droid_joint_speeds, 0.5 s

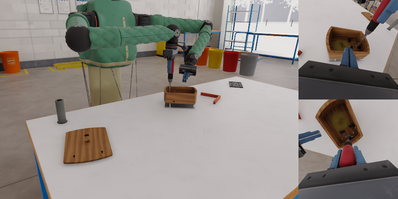R joints 84 22 -87 113 -96 93 -123, 623 92 207, -1 0 -100, 55 -84 0, 35. L joints 87 74 -116 131 35 -9 -140, 614 218 128, 49 -72 -49, -80 -59 6, 2. Torso joints 668. Camera 1578 -706 477, -78 53 -34, 56 83 1

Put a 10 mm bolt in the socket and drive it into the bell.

[0.00, 0.00, 0.00, 0.00, 0.00, 0.00, 0.00, 0.99, -0.15, -0.10, 0.07, -0.06, -0.15, 0.08, -0.07, 1.00, 0.000]
